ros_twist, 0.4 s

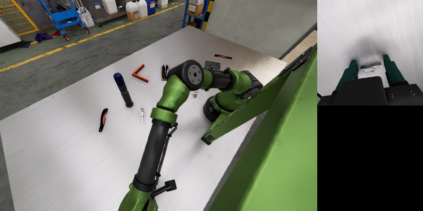R 19 526 18, 0 -1 -100, 97 -24 0, 58. Camera 29 451 532, 38 -38 -84, -70 -71 0

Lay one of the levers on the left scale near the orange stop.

twist: {linear: {x: 0.000, y: 0.001, z: -0.005}, angular: {x: 0.00, y: 0.00, z: 0.00}}
gripper: {position: 0.058}
